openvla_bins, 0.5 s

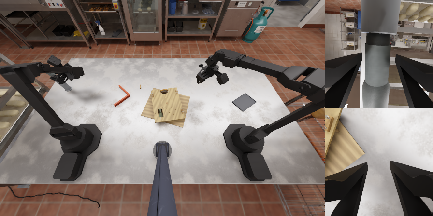R 241 -169 687, -11 38 92, 77 -55 32, 30. L -723 -215 714, -99 9 15, 0 87 -49, 44. Head 0 60. Camera 1412, 0 -50 -87

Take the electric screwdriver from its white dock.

128 128 128 128 128 128 115 124 129 130 128 128 128 128 128 128
